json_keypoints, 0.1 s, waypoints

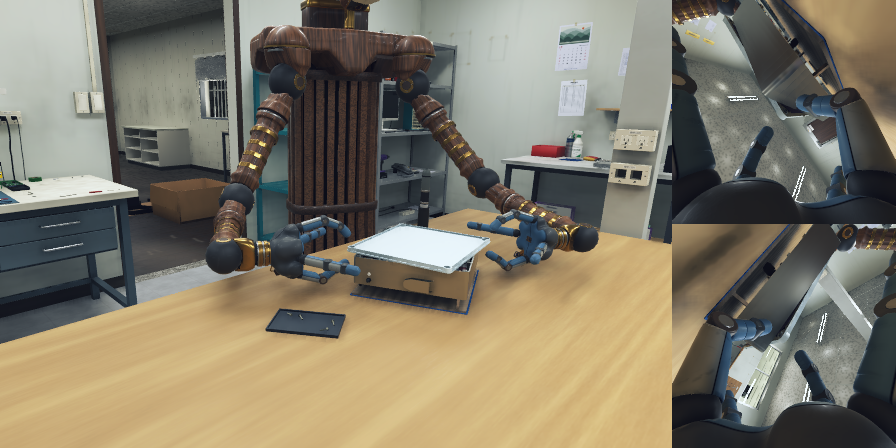R 669 -260 864, 9 100 -1, 3 1 100, 55, tips 0 -37 178, 146 0 157, 0 38 179, -146 0 158. L 713 155 859, -11 -99 3, -4 -2 -100, 55, tips 0 37 179, 146 0 158, 0 -38 179, -146 0 158. Base. Camera 1654 -655 1198, -91 34 -25, 35 94 1
{"right": {"points": [658.5, -379.7, 865.5, 667.5, -260.4, 826.8, 669.9, -259.9, 902.1], "thumb": [0.0, -37.2, 178.4], "index": [146.2, 0.0, 157.2], "middle": [0.0, 37.8, 178.6], "ring": [-146.1, 0.0, 157.5]}, "left": {"points": [726.0, 274.0, 856.0, 711.7, 153.8, 821.5, 714.8, 155.5, 896.8], "thumb": [0.0, 37.3, 178.6], "index": [145.6, -0.1, 157.9], "middle": [0.0, -37.7, 178.6], "ring": [-145.7, 0.3, 157.9]}, "base": [0.0, 0.0, 0.000]}

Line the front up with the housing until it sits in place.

{"right": {"points": [657.1, -395.7, 883.5, 666.3, -276.1, 845.3, 668.0, -276.0, 921.0], "thumb": [0.0, -37.4, 178.4], "index": [146.1, 0.0, 157.1], "middle": [0.0, 38.1, 178.6], "ring": [-145.3, 0.0, 158.7]}, "left": {"points": [727.7, 292.3, 881.8, 713.4, 172.3, 846.5, 715.9, 173.6, 922.1], "thumb": [0.0, 37.4, 178.6], "index": [145.8, -0.1, 158.3], "middle": [0.0, -38.0, 178.5], "ring": [-146.2, 0.3, 157.7]}, "base": [-0.1, 0.5, 0.000]}
